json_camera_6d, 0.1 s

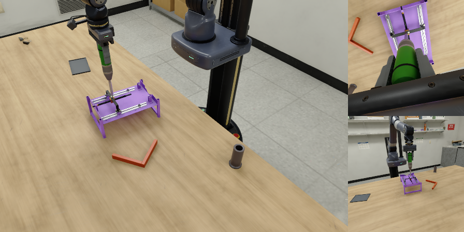R -251 -212 1025, 0 74 68, -55 -57 61, 37. Base. Camera 842, 1 -74 -67
{"arm": {"position": [-0.251, -0.212, 1.025], "rotation": [-0.837, 0.368, -0.406, -0.548, -0.568, 0.614], "gripper": 0.037}, "base": [0.000, 0.000, 0.000]}

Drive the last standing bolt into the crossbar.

{"arm": {"position": [-0.251, -0.211, 1.026], "rotation": [-0.837, 0.366, -0.407, -0.547, -0.568, 0.615], "gripper": 0.000}, "base": [0.000, 0.000, 0.000]}
